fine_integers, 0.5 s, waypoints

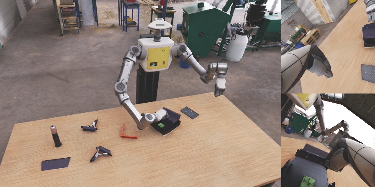R 597 -108 872, -21 54 -81, -28 76 58, 0, tips 17 43 133, 18 54 135, 7 49 68, -11 46 60. L 613 324 1017, 0 0 -100, -90 43 0, 0, tips 19 -45 122, 20 -54 123, 7 -48 70, -11 -46 62. Base. Camera 1573 -662 1892, -77 27 -58, 30 95 4
59698,-10765,87154,5073,-28374,-9101,0,1742,4313,13305,1841,5373,13488,673,4908,6796,-1093,4634,6031,61324,32386,101744,-16768,26545,4,0,1876,-4503,12207,1993,-5427,12260,706,-4773,7017,-1093,-4597,6215,0,0,0

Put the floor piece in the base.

59739,-10680,85246,4753,-28284,-9397,10,1942,7324,11819,2505,2301,11657,674,4917,6798,-1088,4514,6178,61305,32384,101757,-16767,26543,4,0,1872,-4875,12097,2076,-5056,12072,693,-4803,6989,-1094,-4581,6144,0,-32,-1
